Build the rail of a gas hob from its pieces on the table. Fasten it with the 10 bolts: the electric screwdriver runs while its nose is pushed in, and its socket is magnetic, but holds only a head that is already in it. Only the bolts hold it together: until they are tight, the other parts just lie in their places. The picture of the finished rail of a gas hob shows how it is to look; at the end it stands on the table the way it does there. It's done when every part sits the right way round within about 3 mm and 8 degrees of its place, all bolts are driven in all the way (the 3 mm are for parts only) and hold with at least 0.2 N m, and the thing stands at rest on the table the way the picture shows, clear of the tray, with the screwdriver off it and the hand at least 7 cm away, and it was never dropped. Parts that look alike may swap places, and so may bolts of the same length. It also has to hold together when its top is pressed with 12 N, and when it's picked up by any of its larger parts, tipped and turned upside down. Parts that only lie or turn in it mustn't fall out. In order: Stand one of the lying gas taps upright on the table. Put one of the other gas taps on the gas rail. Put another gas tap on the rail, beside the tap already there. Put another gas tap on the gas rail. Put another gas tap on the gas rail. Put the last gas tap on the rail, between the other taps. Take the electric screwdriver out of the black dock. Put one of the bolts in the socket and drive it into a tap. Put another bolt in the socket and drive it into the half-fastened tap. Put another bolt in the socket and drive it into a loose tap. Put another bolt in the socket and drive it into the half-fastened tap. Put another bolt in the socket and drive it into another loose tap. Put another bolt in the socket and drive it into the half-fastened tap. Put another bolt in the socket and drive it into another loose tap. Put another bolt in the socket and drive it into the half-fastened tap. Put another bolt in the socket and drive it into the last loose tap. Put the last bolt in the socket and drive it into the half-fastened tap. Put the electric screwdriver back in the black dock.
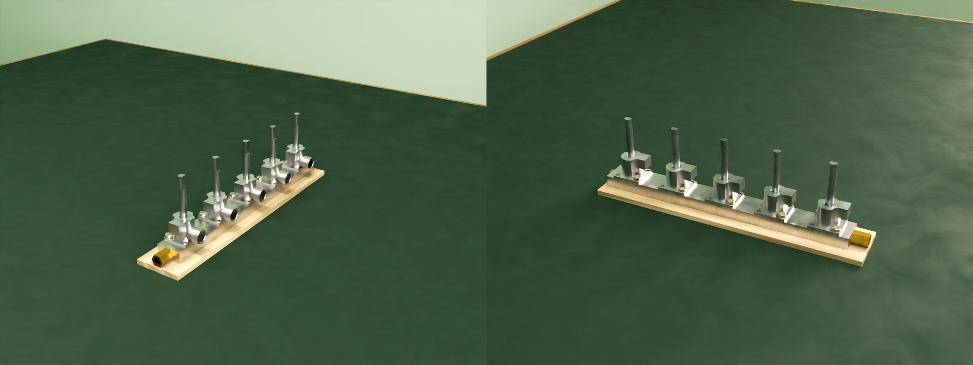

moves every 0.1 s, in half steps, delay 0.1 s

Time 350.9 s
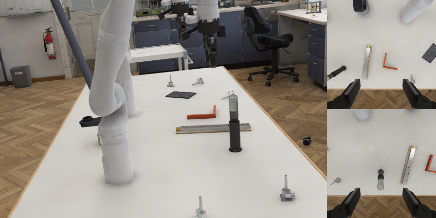C518 R535572582500600500496500600086e475482532 L515561667500600500496500600085e451478711

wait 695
R502504494500504500500 L504504504
R507508488500508500500 L512510507500500498500
R511516474500512500500 L523520513500498496500
R516522465500518500500 L533528518500498494500
R522532449500526500500 L545538526500498492500
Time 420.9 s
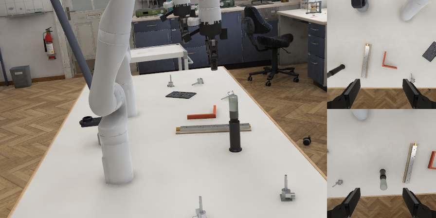C518 R537575577500600500505500600085e475482531 L520565669503600500495500600085e452478712

R527538437500532500460 L555546531500498490460
R534544425500538500460 L562556537501498488460
R536546420500542500460 L564562543501496486460
R536550418500542500460 L562564547501496486462
R534554418500542498476 L560564549501498486500
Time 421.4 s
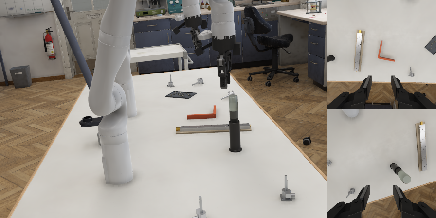C518 R547589556499600500542500591028e479484526 L537582681513599502492499600028e458479712

R534554418500542498500 L558564551501498486500
R532552415500542498500 L556566553501496484500
R532550413500542500500 L553568559501496484500
R534550414500542500500 L549572564501498484500
R536550414500544498500 L543570566501496484500
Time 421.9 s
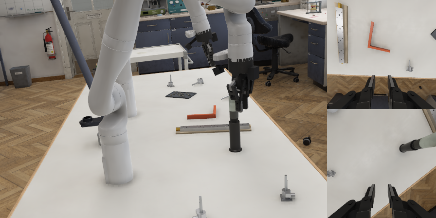C518 R555601536499600500571500570028e486489519 L550598694524597503490500599028e467481714

R538548418498542498500 L535568564501496484500
R540548418498542500500 L527566565501498486500
R538552418500542500500 L521566571503496486500
R534554416500542498500 L517564573503496484500
R532548417498542498500 L515560571501498484500
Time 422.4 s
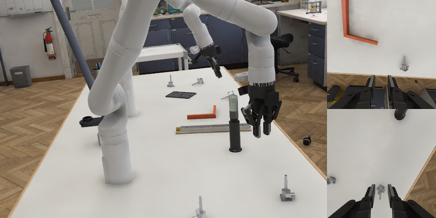C518 R565615514500600500593500538028e497497510 L557616712536593505486500599028e476484718

R530542423498540500500 L513558573501498486500
R529538433500534500500 L512560575503496486500
R525536445500528498500 L509558570503496488500
R520530455498522498500 L507552564503498488500
R515518469498516498500 L503542556502498490500
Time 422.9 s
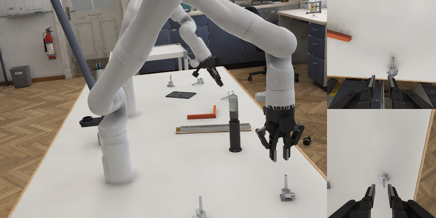C518 R572625497500600500600500509028e505505503 L560631731546589508484500599028e489490720

R509510480500510500500 L500536544502498492500
R504502490 L501524530
L501518520500498496500
L501508512
hold
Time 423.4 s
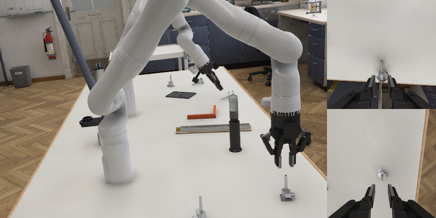C518 R573626494500600500600500504028e506507502 L560638738549587509483500599028e497494720

L502498500
hold
hold
hold
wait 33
R500510500 L504508502
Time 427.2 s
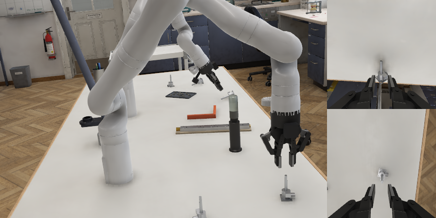C518 R573626494500600500600500504028e506507502 L560638738550586509483500598028e497494720

R502522498 L510518502
R500540498 L518532503
R502550500 L524542503
R502550502 L524546503
R502542500 L522538501
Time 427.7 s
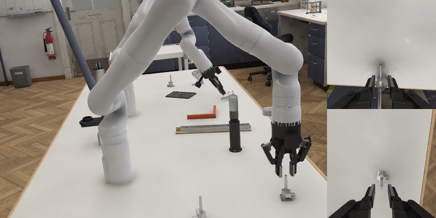C518 R574636494499600500600501504028e510511500 L565646739549587509483500598028e507501719

R500526498 L514524501
R500516500500500500472 L508512502500500500472
L502504500
hold
hold
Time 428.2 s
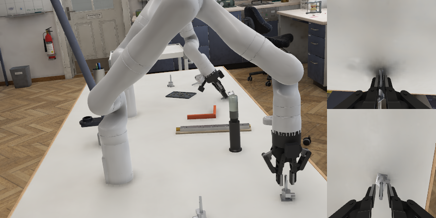C518 R574640494499600500600501504010e512513500 L567650739549587509483500599009e511505719

hold
R500500500
hold
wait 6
R500492500 L500492500
R500480500 L500482500
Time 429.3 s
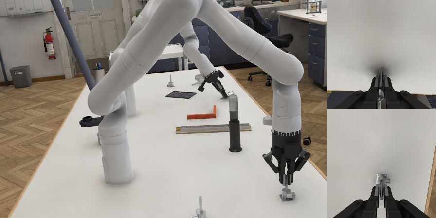C518 R574640494499600500600501504009e511513500 L567649739549587509483500599009e510504719

R500462500 L502464500
R500452500 L500452500
R500456498 L502452500
R500466500 L500466500
R498484500500500500500 L500484500
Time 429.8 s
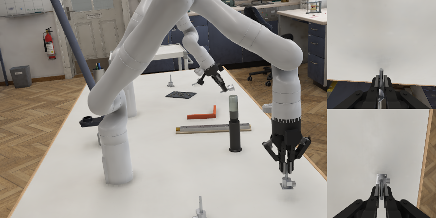C518 R573630494500600500600500504009e507508501 L567639739549587509483500598009e500497722

hold
hold
hold
L500498500e510504454
hold
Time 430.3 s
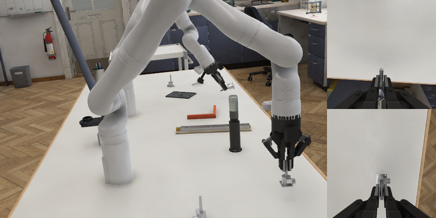C518 R574629494500600500600500504009e507508502 L567639739549586509483500598009e500496721

hold
hold
L500500500
hold
hold
hold
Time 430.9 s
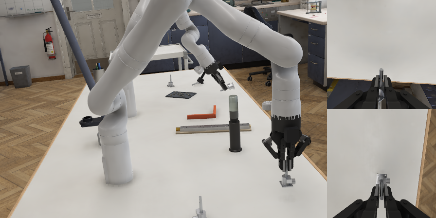C518 R574629494500600500600500504009e507508502 L567638739549587509483500599009e501497717

hold
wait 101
L500494496500498504500
L500488492500494508500
L502482490500492510500
L498486490497490512500
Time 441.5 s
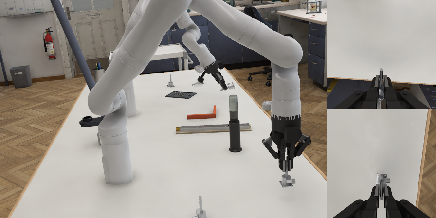C518 R574629494500600500600500504009e507508502 L567637738546588510480499598009e497495722

L501484488497490512500e477496561
L499484484495488514500
L493486478495486520500e494504534
L489488475493484522500e503506514
L487492469491480526500e516510501
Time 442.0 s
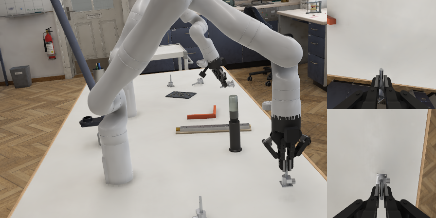C518 R574629494500600500600500504009e507508502 L566633734532594511469499595009e494495733

L486496463489476529500e526516491
L482500455486474533500e537522488
L480502451482472535500
L478506449480470537500
L480508447476468537500
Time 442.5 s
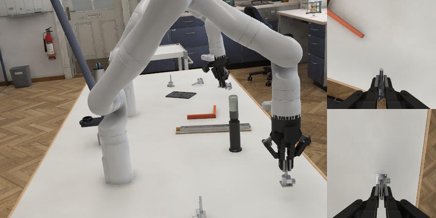C518 R574629494500600500600500504009e507508502 L562631723503600503448499585009e502500732

L487508445474468535500
L492510454474468533500
L494510456473468531500
L500510460469468531500
L506508460467468528500
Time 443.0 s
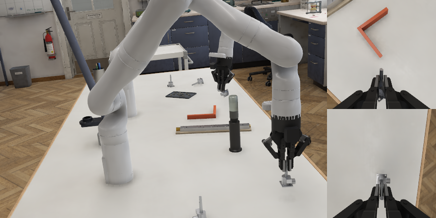C518 R574629494500600500600500504009e507508502 L559633710477595477426498568009e515514740

L512508461467466526500
L518506457465466524500
L522506461465468522500e528568545
L526506463463468520500
L532504461461466516500
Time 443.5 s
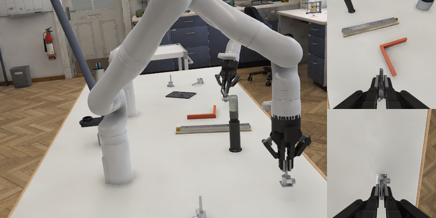C518 R574629494500600500600500504009e507508502 L563633700469576443410497544009e523531752

L538504464461466514500
L542502464461466512500
R500498500 L542504466459468510500
L541506472462468508500
L541510476466470506500
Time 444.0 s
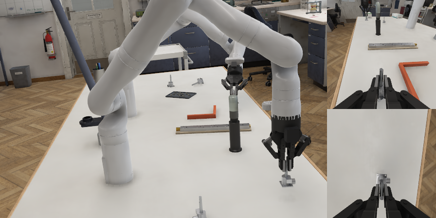C518 R573629494500600500600500504009e507508502 L573634690483547413402497518009e524550766

L535514480472476503500
L525522483478480501500
L515526489484486501500
L508526494492492502500
L504522496496496500500
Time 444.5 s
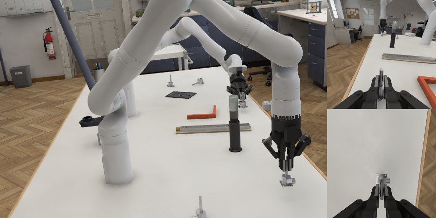C518 R574629494500600500600500504009e507508502 L580638686498527404400496501009e524565773

L504520500
L500518500
L500510500
hold
L498504498500500500519
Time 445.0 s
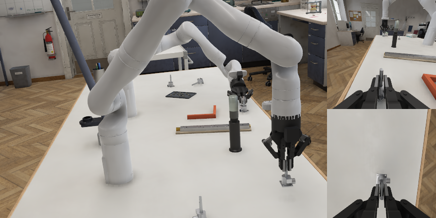C518 R574629494500600500600500504009e507508502 L581642686500526404400496499009e524568774

hold
L500500500
hold
hold
hold
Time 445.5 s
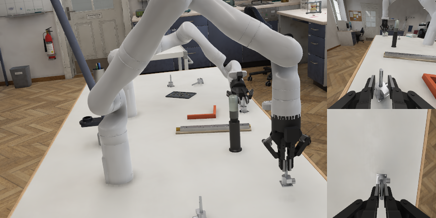C518 R574629494500600500600500504009e507508502 L581642686500526403400496499028e524568774

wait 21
R502500504500502500500 L500500502
R506500510500504500500 L500500506
R511498525500508500500 L499496516502500500500
R518496539500512500500 L501492526
R526496553498516500500 L496484534506500500500
